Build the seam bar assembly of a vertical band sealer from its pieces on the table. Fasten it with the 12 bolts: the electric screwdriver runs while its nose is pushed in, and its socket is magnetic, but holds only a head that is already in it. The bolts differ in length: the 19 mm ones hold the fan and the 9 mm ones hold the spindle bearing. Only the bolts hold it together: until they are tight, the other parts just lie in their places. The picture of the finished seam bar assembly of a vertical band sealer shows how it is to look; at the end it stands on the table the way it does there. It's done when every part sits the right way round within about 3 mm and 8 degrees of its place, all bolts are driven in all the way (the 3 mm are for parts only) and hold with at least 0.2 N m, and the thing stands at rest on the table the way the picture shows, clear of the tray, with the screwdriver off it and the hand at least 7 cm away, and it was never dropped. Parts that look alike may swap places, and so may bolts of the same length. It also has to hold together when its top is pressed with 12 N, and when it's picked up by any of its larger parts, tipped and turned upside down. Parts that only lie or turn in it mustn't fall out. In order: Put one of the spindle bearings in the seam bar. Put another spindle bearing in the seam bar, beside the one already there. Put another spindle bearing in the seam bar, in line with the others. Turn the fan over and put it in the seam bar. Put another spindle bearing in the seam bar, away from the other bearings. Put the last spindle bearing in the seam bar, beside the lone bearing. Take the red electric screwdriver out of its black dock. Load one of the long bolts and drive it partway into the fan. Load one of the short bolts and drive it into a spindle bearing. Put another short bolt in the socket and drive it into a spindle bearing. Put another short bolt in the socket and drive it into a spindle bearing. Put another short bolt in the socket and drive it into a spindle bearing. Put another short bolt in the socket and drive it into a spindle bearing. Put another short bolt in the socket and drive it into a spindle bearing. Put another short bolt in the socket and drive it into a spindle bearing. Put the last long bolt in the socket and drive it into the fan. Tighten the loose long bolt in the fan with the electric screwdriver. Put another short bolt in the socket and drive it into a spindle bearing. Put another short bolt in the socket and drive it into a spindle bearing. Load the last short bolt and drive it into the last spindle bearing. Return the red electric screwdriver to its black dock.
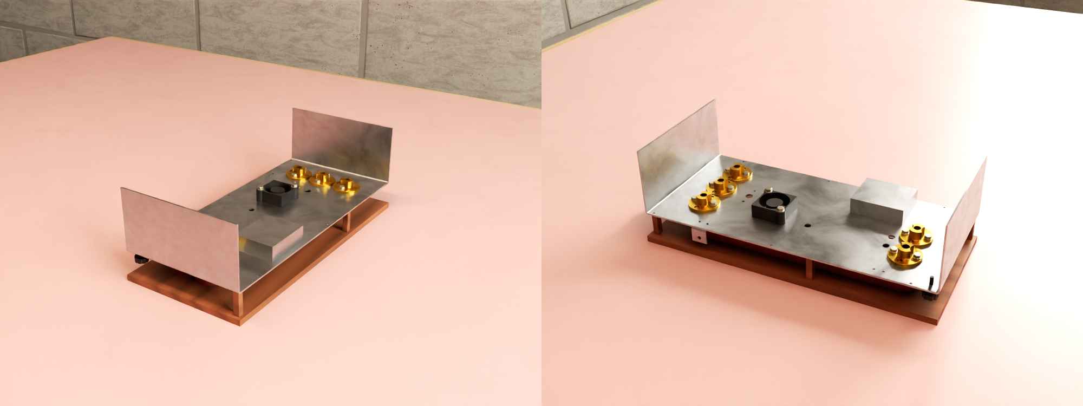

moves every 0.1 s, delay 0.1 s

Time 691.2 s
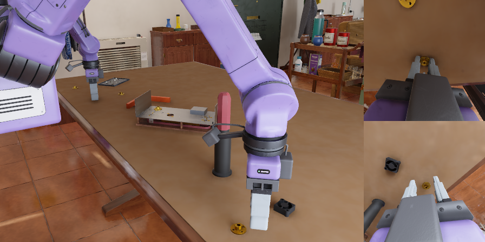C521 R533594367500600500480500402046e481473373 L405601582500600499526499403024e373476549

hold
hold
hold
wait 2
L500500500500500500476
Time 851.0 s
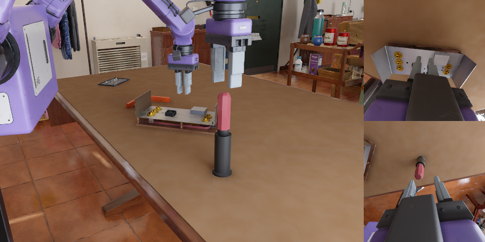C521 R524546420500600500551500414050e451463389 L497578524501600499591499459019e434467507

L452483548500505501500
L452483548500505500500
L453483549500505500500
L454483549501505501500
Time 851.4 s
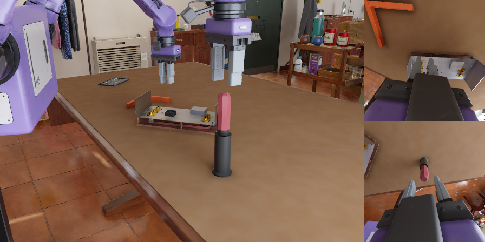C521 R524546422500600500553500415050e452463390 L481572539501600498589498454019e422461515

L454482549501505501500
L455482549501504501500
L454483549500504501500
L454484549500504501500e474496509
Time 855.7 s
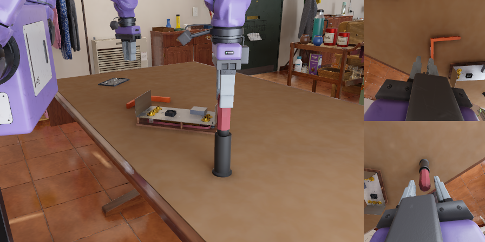C521 R524561421500600500502500400050e454467398 L446560577501600499582499443019e406457521

R500525500
R499520500
R499513500
R499509500500500500488
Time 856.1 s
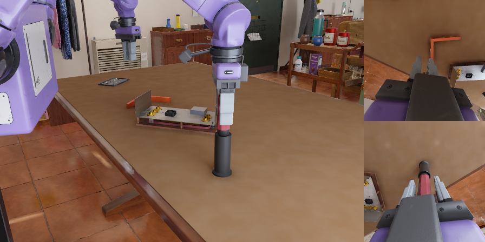C521 R524569421500600500503500400050e456470399 L446560577501600499582499443019e406457521

hold
hold
hold
R500500499500500500462
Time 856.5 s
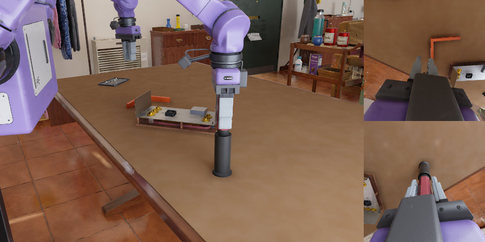C521 R523571421499600500503500400038e457470400 L446560577501600499582499443019e406457521

hold
hold
hold
hold
hold
R500500500
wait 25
R500499500
R500498500
R501496500
R501491500
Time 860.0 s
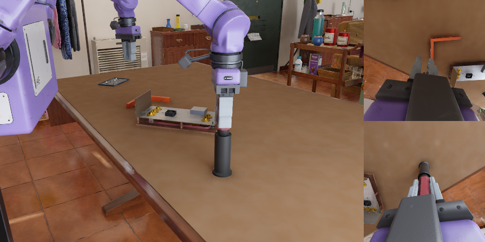C521 R523571421499600500503500400028e457470400 L446560577500600499582499443019e406457521

R501486500
R500478499
R499471499
R500463499
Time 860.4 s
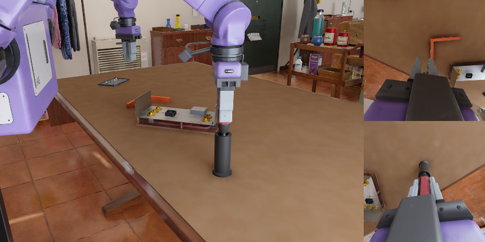C521 R524565421500600500502500400028e454468399 L446560577500600499582499443019e406457521

R500457500
R500453500
R499452500
R499453500
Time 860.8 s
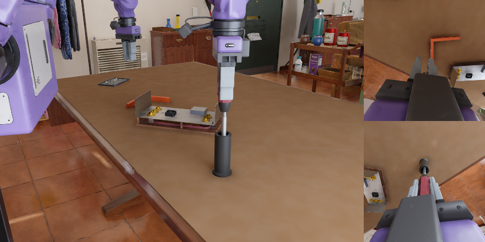C521 R524551421500600500503500400028e450464396 L446560577500600499582499443019e406457521

R499457500
R499462500
R499468500
R500475500
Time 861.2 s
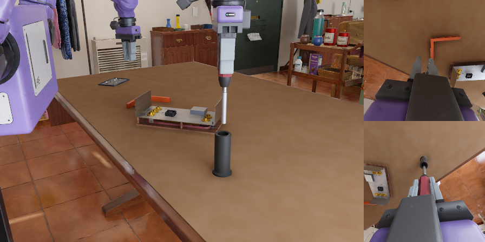C521 R523538421500600500503500400028e447462394 L446560577500600499582499443019e406457521

R500482499
R501489499
hold
hold
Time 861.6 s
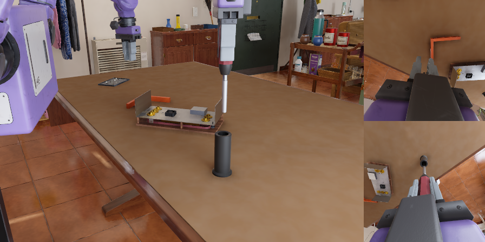C521 R524533421499600500503500400028e446461393 L446560577501600499582499443019e406457521

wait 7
B500500501
R500499502500499500500 L497500501 B500500505
R500499506 L493500503500499500500 B500500512
R500499512500497500500 L487500505499498500500 B500500520
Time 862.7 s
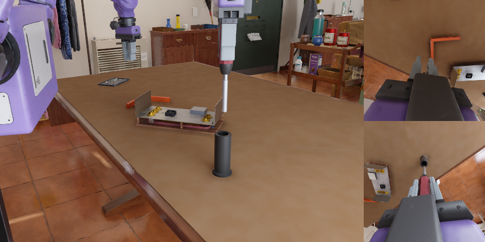C521 R524533422499600500504500400028e447461395 L445560577500600499583499444019e404457521

R500499517500497499500 L482500507499496500500 B500500527
R499499520500496499500 L480500508500496500500 B500500533
R499499520500496499500 L479500507500496500500 B500500539
R499499519500496500500 L479500506500496500500e497499498 B500500545
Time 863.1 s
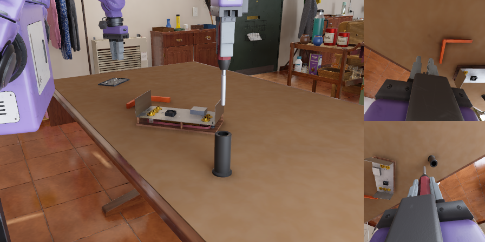C521 R524533439500600500516500401028e451463403 L427560584501600499589499454019e394457523

R498499518501496500500 L479500505500496500500 B500500551
R497499518501496500500 L480500504500496500500e501499497 B500500556
R496499517500496500500 L480500503500496500500 B500500562
R495499516500497500500 L481499501500497500500e502499497 B500500567
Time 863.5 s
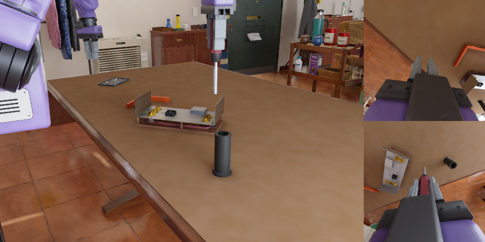C521 R520533466500600500535500406028e456464416 L397560589501600499596499473019e379457523

R495499515500497500500 L482499500500497500500 B500500571
R495499513500497500500 L484500499500497500500 B500500574
R495499511 L485500498 B500500578
R494499509500498500500 L486500498500498500500e501500499 B500500581
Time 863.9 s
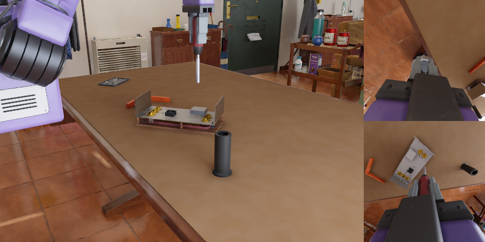C521 R508533498500600500557500418028e458466435 L359560587501600499600499497019e359456518

R494499508500498500500 L488500497500498501500 B500500583
R494499507501498500500 L490500497500498501500 B500500585
R495499506501498500500 L492499497 B500500587
R495498504 L493499497500499500500 B500500588
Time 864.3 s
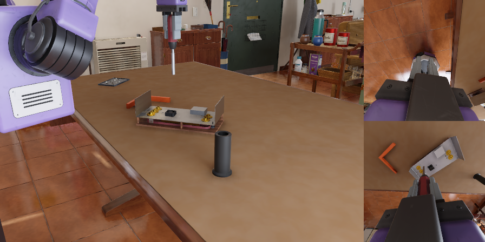C521 R486533529500600500577500436028e455467454 L318560575501600499597499524019e340456509

R496498503 L495499497500499500500 B500500588
L496500497 B500500588
L499500498 B500500587
R501499499 L501500500 B500500585
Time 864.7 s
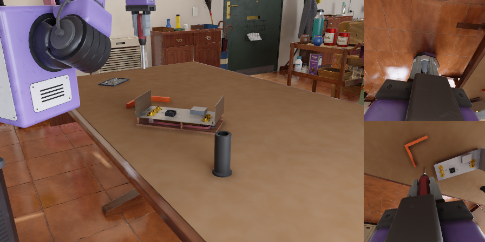C521 R457533552500600500591500458028e447467471 L283560552501600499587499548019e321456495

R502499498 L503499501 B500500583
R504499497 L503499503 B500500581
R505499497500501500500 L504499504500501500500 B500500578
R507499497 L505500505500502500500 B500500574
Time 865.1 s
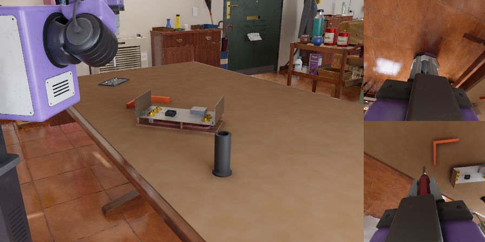C521 R427533566499600500598501481028e436467484 L258560525501600500573499568019e309456479

R509499497500502500500 L506500507 B500500570
R511499497500502500500 L506500509500502500500 B500500566
R512499497500503500500e500496496 L507499511500502500500e499500500 B500500561
R513499498 L507499513500503500500 B500500556
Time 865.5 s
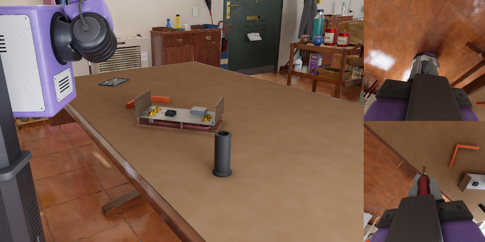C521 R402533571499600500600501499028e427466493 L243560500502600500560499580019e301457464

R514499498500503500500 L507499514501503500500 B500500550
R515499498500503500500 L507500516501503500500e498500499 B500500544
R517499499500504500500 L507500517500503500500 B500500538
R518499499500504500500 L508499518500504500500e498501500 B500500532
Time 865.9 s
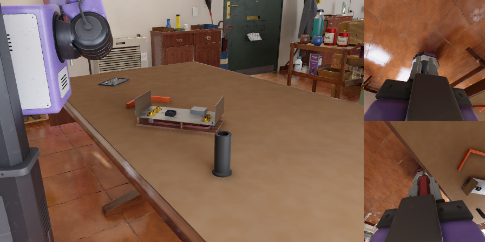C521 R387533572500600500599500510028e419464496 L237560484502600501551499586019e298457452

R519499500500504500500 L507499519500504500500 B500500525
R520499500500504500500 L507500520500504500500 B500500518
R520499500500504500500 L508500521500504500500e499501504 B500500511
R521499500500504500500 L508500521500504500500 B501500505
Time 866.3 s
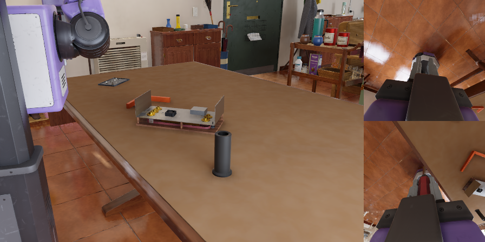C521 R383533572500600500599500512028e418463497 L236560480502600500549499587019e296457449

R520499500500504500500 L508499520500504500500 B508500501
R517499500 L506499517 B520500499
R512500502500502499500 L504500515500503500500 B534500499
R506502504499501499500 B547500499
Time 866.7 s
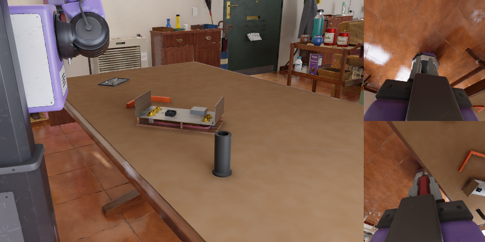C521 R388532576499600501600501509028e419461503 L237559490501600500552499586019e294457458

R502502504 L500502508500501500500 B556500499
R501501502 B561500498
L501500502 B562500498
B559500499
